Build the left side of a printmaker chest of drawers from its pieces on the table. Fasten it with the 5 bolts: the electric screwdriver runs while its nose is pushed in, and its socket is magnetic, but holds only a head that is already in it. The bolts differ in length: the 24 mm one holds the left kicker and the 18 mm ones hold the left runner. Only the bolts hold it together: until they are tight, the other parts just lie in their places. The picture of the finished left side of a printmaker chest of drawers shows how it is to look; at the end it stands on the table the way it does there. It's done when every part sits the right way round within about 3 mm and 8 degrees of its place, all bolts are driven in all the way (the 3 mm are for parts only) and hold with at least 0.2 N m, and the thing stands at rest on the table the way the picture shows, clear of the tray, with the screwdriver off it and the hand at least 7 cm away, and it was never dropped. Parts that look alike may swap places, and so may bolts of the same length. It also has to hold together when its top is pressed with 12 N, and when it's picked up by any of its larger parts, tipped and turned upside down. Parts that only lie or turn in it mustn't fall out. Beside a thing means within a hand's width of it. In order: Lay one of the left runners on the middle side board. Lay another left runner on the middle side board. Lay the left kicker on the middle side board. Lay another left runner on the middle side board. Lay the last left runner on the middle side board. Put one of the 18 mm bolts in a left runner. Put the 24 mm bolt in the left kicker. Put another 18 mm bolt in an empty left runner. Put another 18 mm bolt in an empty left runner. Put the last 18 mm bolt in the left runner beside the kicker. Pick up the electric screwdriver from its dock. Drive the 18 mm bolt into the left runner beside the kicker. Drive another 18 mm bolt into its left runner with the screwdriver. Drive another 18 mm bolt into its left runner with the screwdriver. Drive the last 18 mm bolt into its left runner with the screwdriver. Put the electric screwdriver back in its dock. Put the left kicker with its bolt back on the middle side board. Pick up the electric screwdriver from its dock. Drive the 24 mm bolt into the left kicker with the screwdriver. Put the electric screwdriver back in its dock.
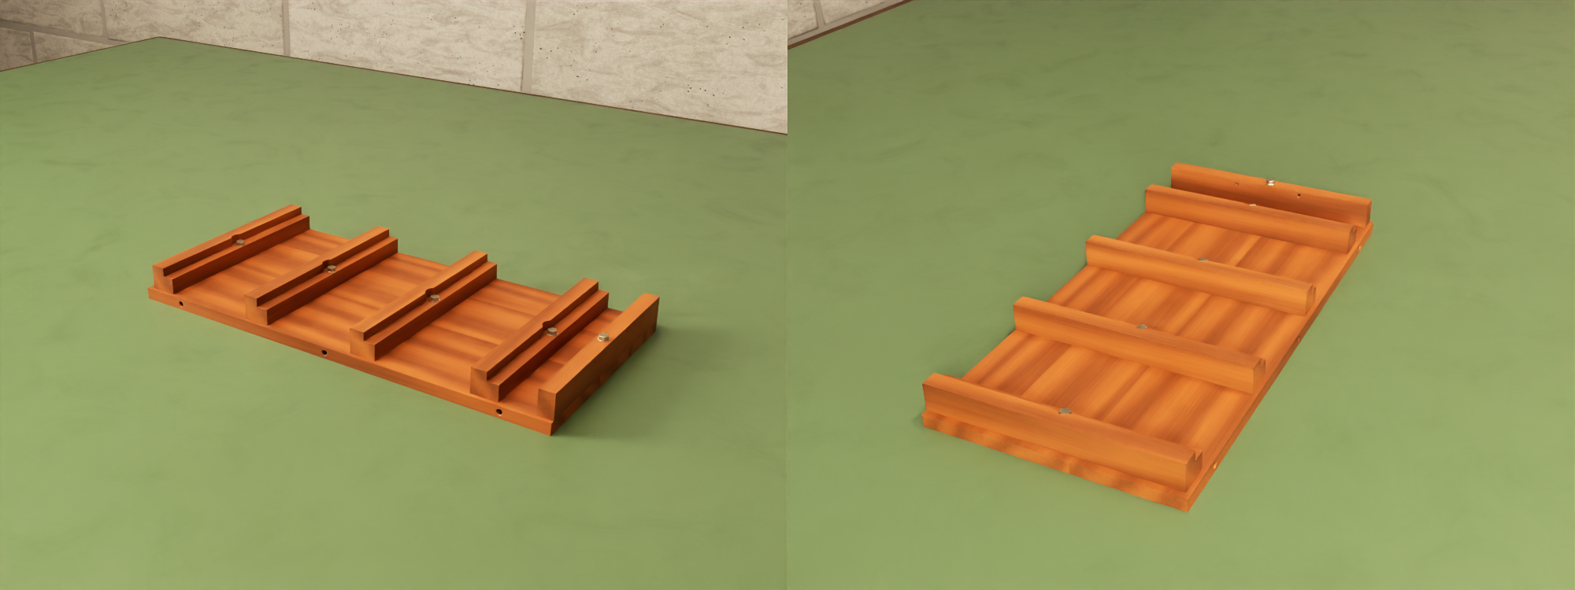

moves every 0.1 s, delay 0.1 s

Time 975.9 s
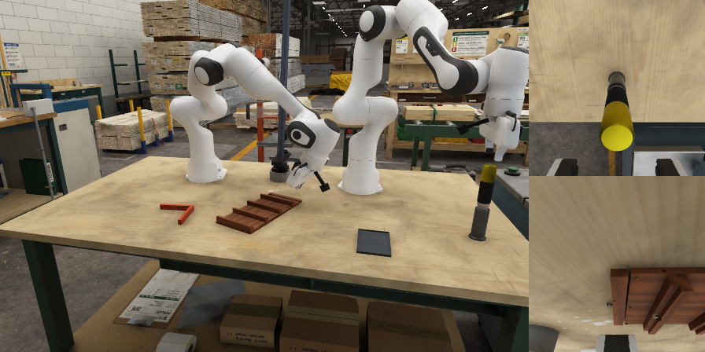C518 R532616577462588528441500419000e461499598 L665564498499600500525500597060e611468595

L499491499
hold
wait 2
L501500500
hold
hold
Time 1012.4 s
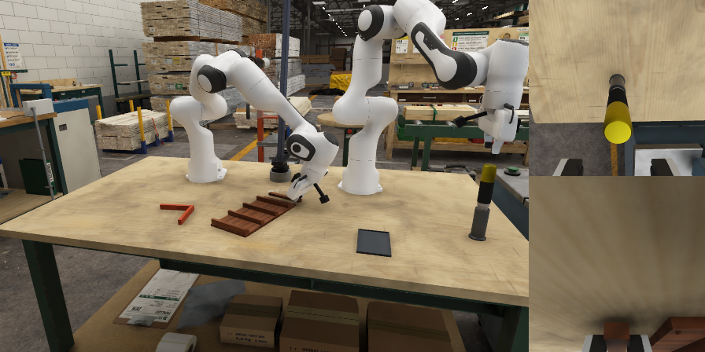C518 R531627577462589527442500419015e463504595 L660562499497600501530500595047e610467599

R498477501 L453505508502514505492
R494475499499503499500 L447506507502516506500
R487475493496507496500 L447507507502517507500
R478476487493512493500 L447508506502517507500
R470477483491518490500 L448508504502516508500
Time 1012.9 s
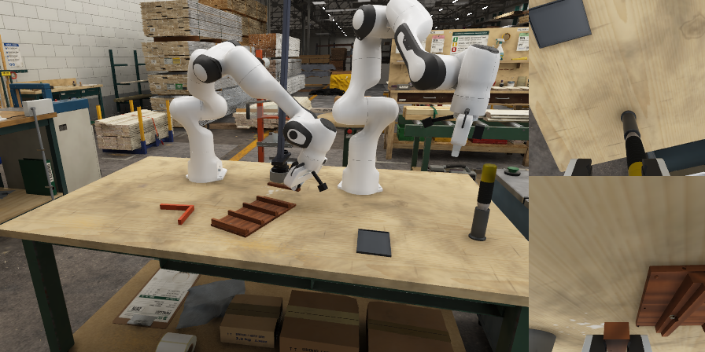C518 R529616576466590525438499421016e458496599 L637565503490599506553500585038e609466605

R464477479490522487500 L448509503501516508500
R459480475491524485500 L447509502500516508503
R458483473492525484500 L446508502500515508500
R458485473494525484500 L446507500500515508500
R458487474496525483500 L446507500500515508495
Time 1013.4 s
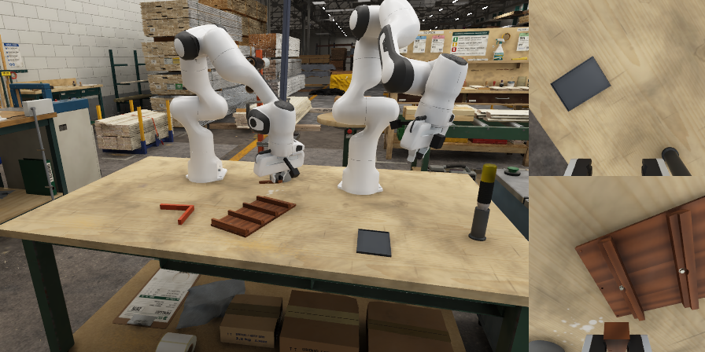C518 R508604563500599516411507455016e439476616 L606570505478597513577509563041e607466605

R457490474497526483500 L446507503499514508500
R456492474499526482500 L446507506499514508500
R456492475501526482500e480495509 L447508508499514508500
R456493475503525481500 L446508509498514508500
R459493474504524481500 L447507512498514509500
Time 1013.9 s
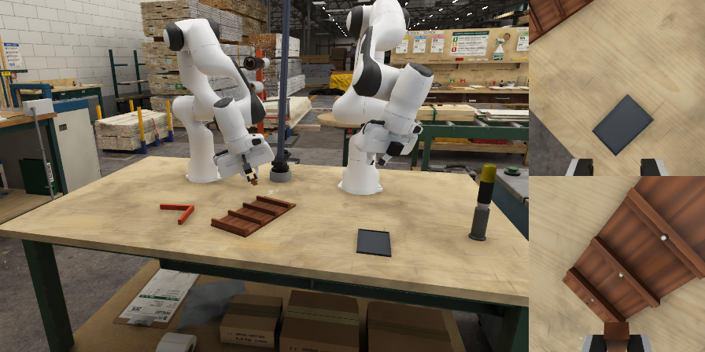C518 R485598550537593504407538498016e428472623 L577574508469593519589521540036e604466601

R459495472506524480500 L447506516498514509500
R457497472509523478500 L449506519498513509500
R457501474510521478500 L450506520497513509500
R460503475509518480500 L452507521497514509500
R468504480508513484500 L452508521496514510500
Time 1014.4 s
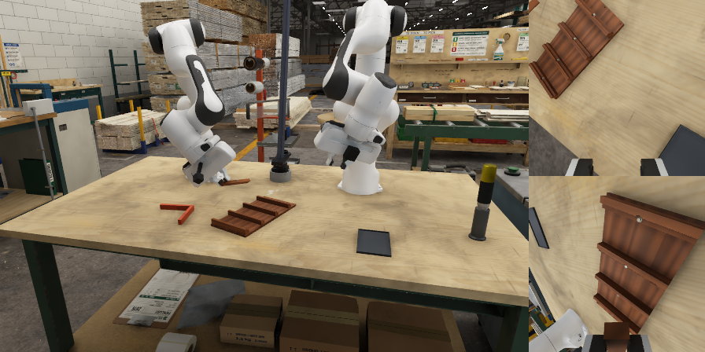C518 R464597537566575493432564535015e415475619 L553577516461589523592535518036e601466601

R479503487506508489500 L452509519496514510500
R490502494503504494500 L451509517496514511500
R497501498501502498500 L450508516496514511500
L449507515495513511500
L448508514495513511500
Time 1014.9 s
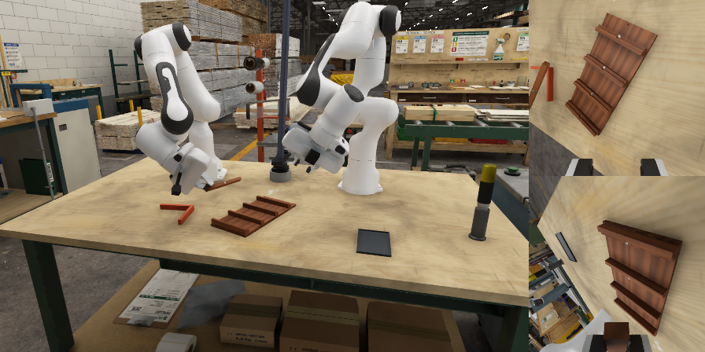C518 R454598531577563488450571550015e404480615 L525582528452583529584553489036e592467595

L455508511496511509500
L471505506497506506500
L485502502498502503500
L490500501499501502500
L490501502499502502500
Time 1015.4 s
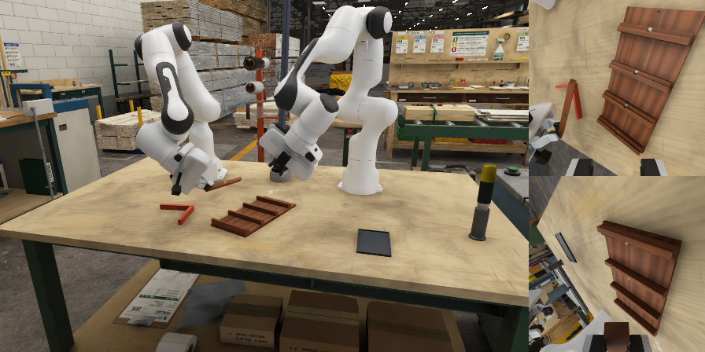C518 R454598531577563488450571550015e405480615 L508584532447579532575561474036e586469591

L490501501499502503500
R500500500 L491502501499502502500
L491502502499502502500e500502493
L490501502499502502500e504502490
L490502502499502502500e506502487
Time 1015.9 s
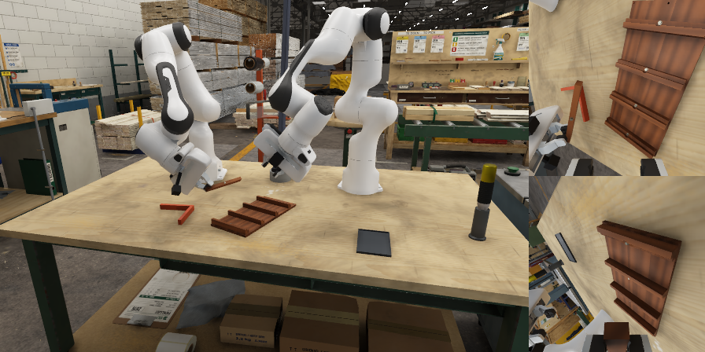C518 R454598531577563488450571550015e404480615 L503585533446577533572563471036e585470588

L488501503499503502500e508503485
L486501503498503503500e512504480
L479500503497505505500e516508470
L473501505497507507500e517513461
L469502506497507508500e514518459
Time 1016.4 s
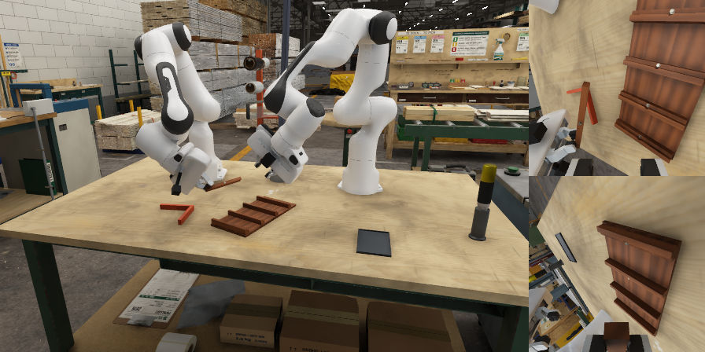C518 R454598531577563488450571550015e405480615 L495586535444575534566566463036e591474575

L465503506496507509500e509522457
L463504506495508509500e504526459
L471504505496506506500
L482504504498503504500e499514481
L492502502
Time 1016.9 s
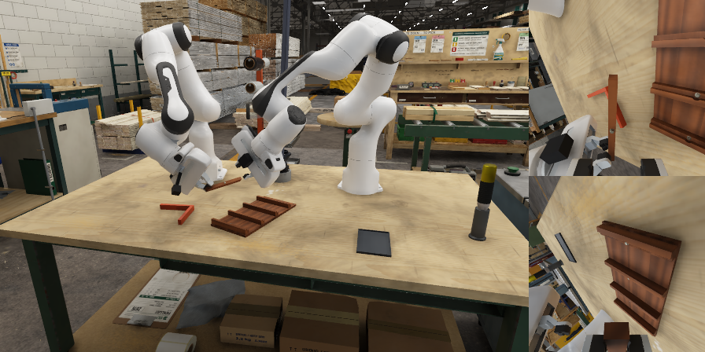C518 R454598531577563489450571550015e405480615 L478587538439570536552570451036e592484558

L498502501500500501500
hold
hold
L500500500
hold
hold
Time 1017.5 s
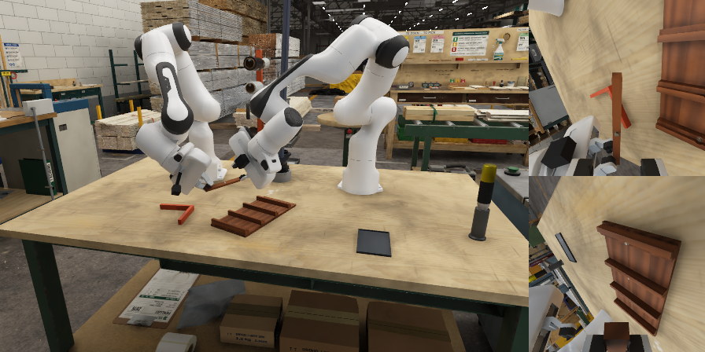C518 R454598531577563489450571550015e404480615 L477588538438570537550571450036e593485557

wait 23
L499501500
L498502501e501504495
L494506503e500509490
L490509504499500499500e497513486
L487512505498500499500
L487513506e493514486
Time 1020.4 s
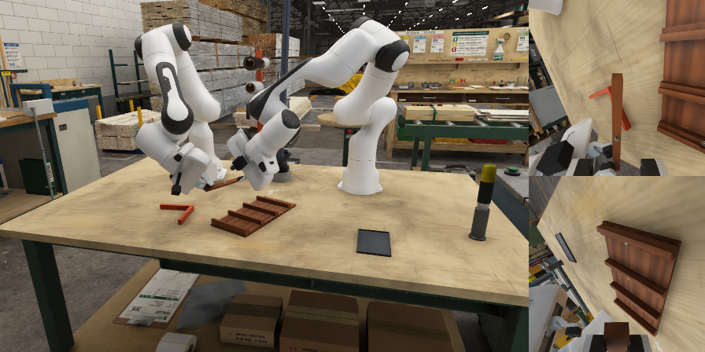C518 R454598531577563488450571550015e405480615 L475590539439570536551570450036e592488554

L489512507499500500500e494514487
L492511506
L493508506499500500500e495509492
L494508504
L494507504e496509493
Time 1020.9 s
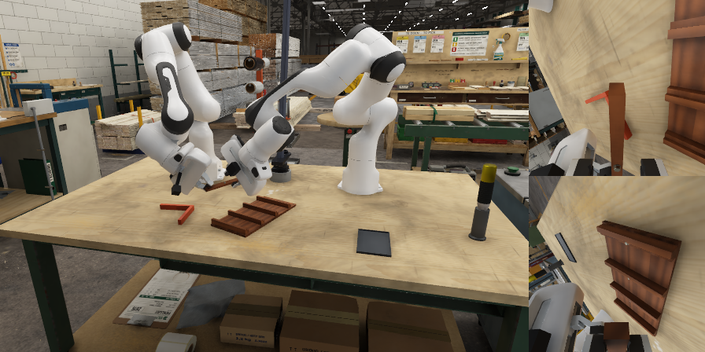C518 R454598531577563489450571550015e405480615 L469596542439571535551569449036e588494548

L494506504
L496506502500500500500e498508494
L497504501
L498502501
hold
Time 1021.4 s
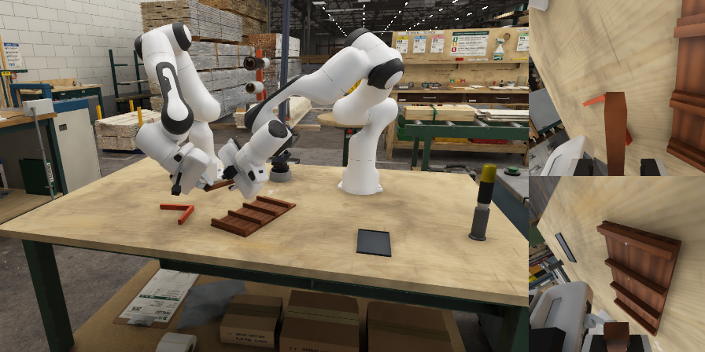C518 R454598531577563489450571550015e405480615 L467599544440571535551569448036e587498545

hold
L500500500500500500492
hold
hold
L500500500500500500492
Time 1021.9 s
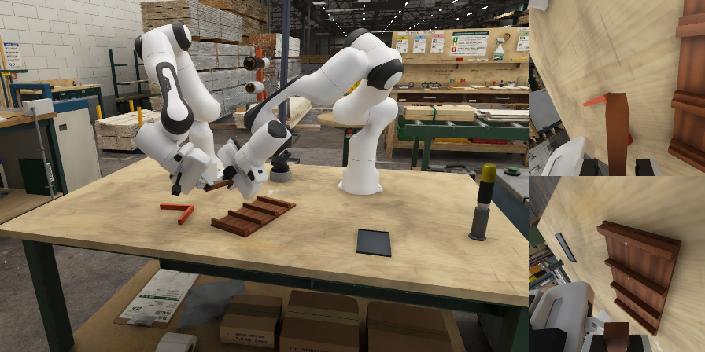C518 R454598531577563489450571550015e404480615 L466600544440571535551569448028e586498545

hold
L500500500500500500492
hold
L500500500500500500495
hold
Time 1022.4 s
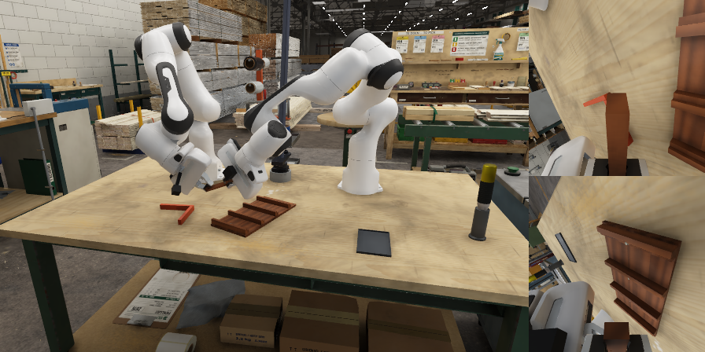C518 R454598531577563489450571550015e404480615 L466600544440571535551569448012e586498545

hold
hold
L500500500500500500496
hold
hold
hold
hold
hold
hold
R500500500500500500520
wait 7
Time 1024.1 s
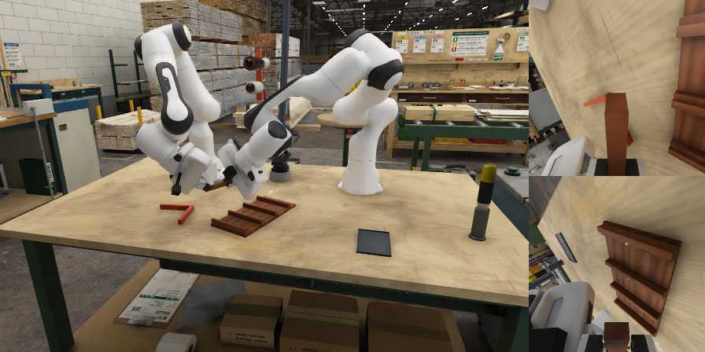C518 R454598531577563488450571550035e404480615 L466600544439571535551569449010e587498545

hold
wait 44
R499499500
R498498500
R495496501
R490492501
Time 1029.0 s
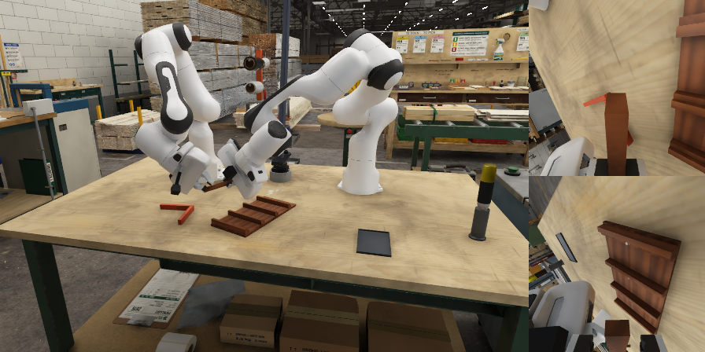C518 R453597532577563488450571550035e405479616 L466600544439571535551569449010e586498545

R486488501
R484486502
R483487504499498502464 L501500500500499499500e502500500
R482491507496495506500 L504501502501497497500
R483497511493491511500 L508503506502494493500e498491507
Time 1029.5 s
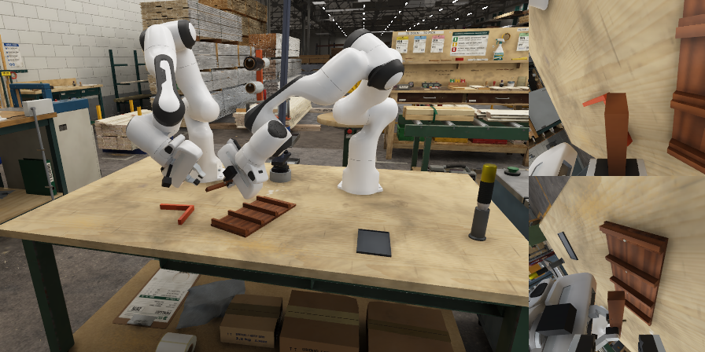C518 R445591534575565489446570546018e410474623 L467600544440572535554568450010e587498545

R484503516489486517500 L513506512504489487500
R486507519487482521500 L518508517506483482500
R486509522487479524500 L523510520506479479500
R486509523488477525500 L526511521505476478500
R486508523490475525500 L527512521503474478500
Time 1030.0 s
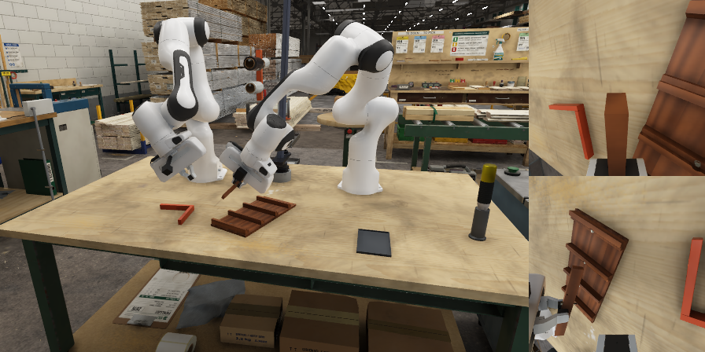C518 R438594543552585493416553514000e420470629 L476604552453584527581553475010e581488557

R486509522492474524500 L528512521502473478500
R485509521494474524500 L529511522500473479500
R485508521496474523500 L529510522499473480500
R488506519498477520500 L527510521497473482500
R490505516499481517500e519500510 L526511520496473483500
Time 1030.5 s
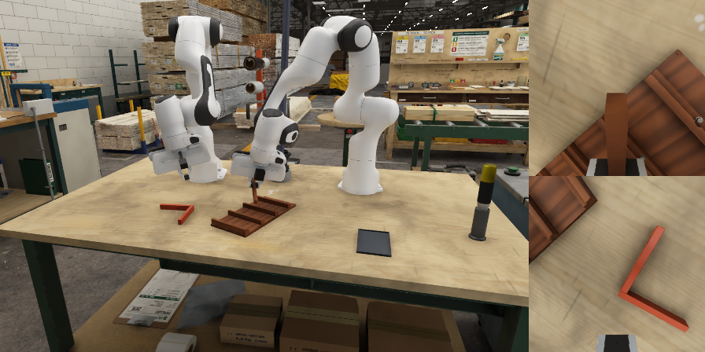C518 R429599555512599498408510463000e434468638 L492611564480597510595516528010e570476585

R493503512500487512500 L526510521495474484500e493494532
R496501508501492507500 L526509521494474485500e495495531
R498500504501496503500 L525508521493473486500e496496528
L525509520492473487500
L521512516492478490500
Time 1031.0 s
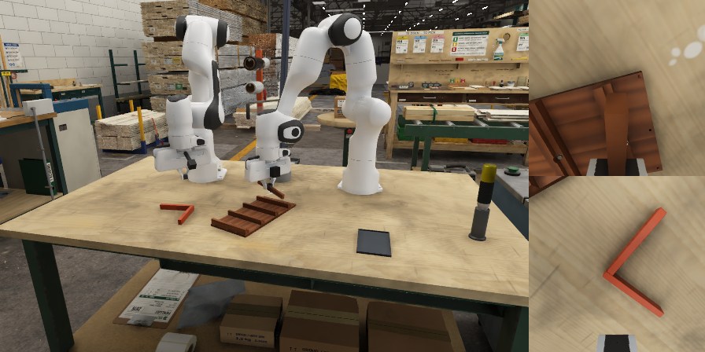C518 R427599559500600500414500450000e438468641 L504615573502600497575500566010e568474598

L517515512493483492500
L511517508496490495500
L505517504498496497500
L501513502500499499500
L500507501
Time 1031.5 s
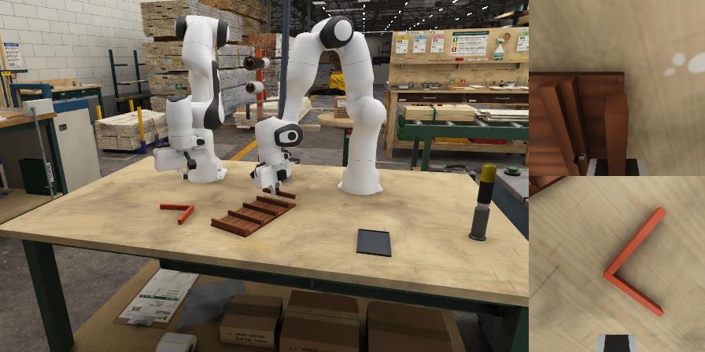C518 R427599559500600500414500450000e439468641 L511623578514598490559500581010e562476602

L500503500
hold
L500500500
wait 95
L500501500
L499502500
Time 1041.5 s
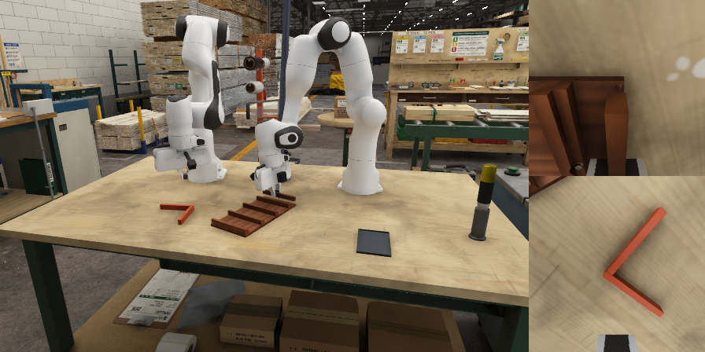C518 R427599559500600500414500450000e439468641 L511624578514599490558500581010e560477602

L499503500
L499504500
L499504500
L500504500
L500503500
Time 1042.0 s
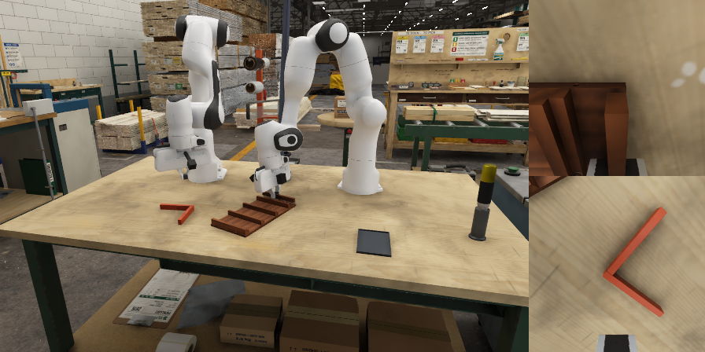C518 R427599559500600500414500450000e439468641 L510626578514599490558500581010e558479601

L500503500
L500502500
hold
L500502500
L500503500
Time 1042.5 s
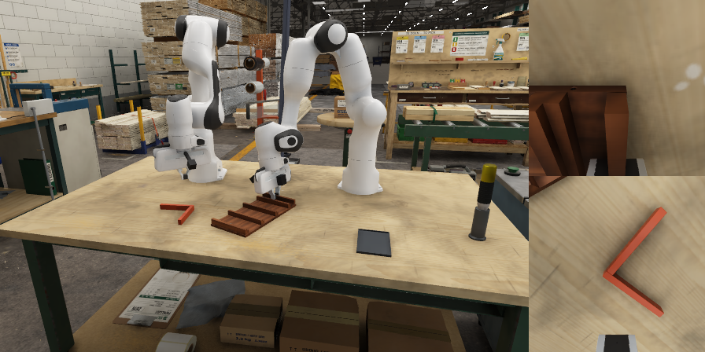C518 R427599559500600500414500450000e439468641 L510628578514599490558500581010e557479601

hold
L500502500
hold
L500502499
hold
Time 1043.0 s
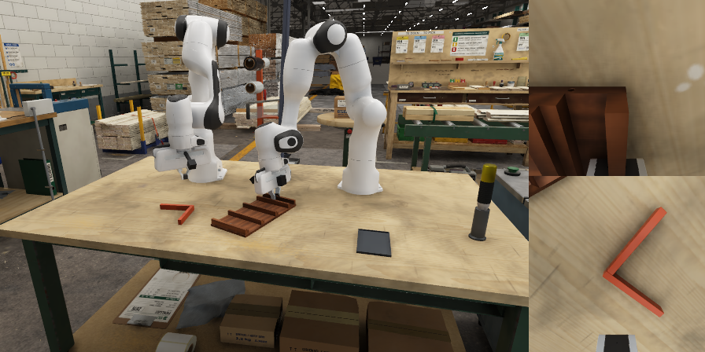C518 R427599559500600500414500450000e439468641 L511628578514599490559500581010e556480601

hold
hold
hold
hold
hold
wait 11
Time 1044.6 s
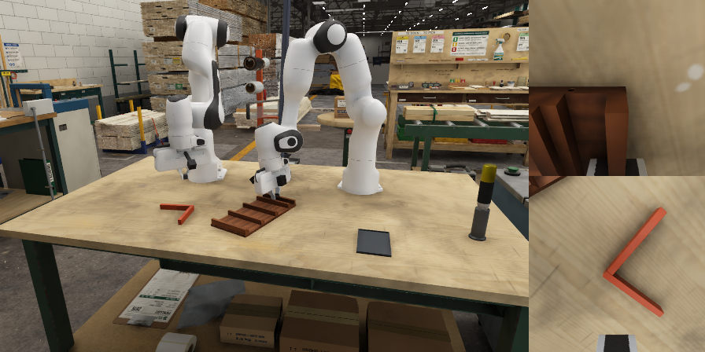C518 R427599559500600500414500450000e439468641 L511628578514599490559500581010e556480601

L500502499500500500514
L500502499500500500509
hold
hold
hold
hold
